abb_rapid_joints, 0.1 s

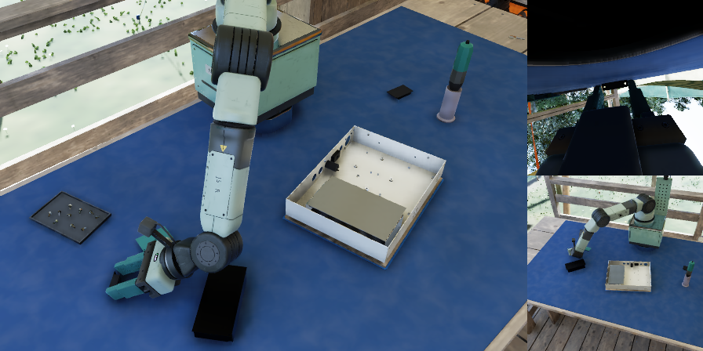R joints 40 83 -10 67 -64 58 -37, 252 -572 19, -62 -61 -50, 70 -72 0, 46. Camera 876 -760 830, -55 49 -68, 67 74 0
MoveAbsJ [40.3,82.9,-10.2,67.3,-64.1,58.3,-36.6], vmax, fine, tool0;
g_MoveTo 46.1;

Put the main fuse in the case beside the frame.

MoveAbsJ [40.5,82.6,-10.0,67.5,-64.0,57.9,-36.8], vmax, fine, tool0;
g_MoveTo 6.1;
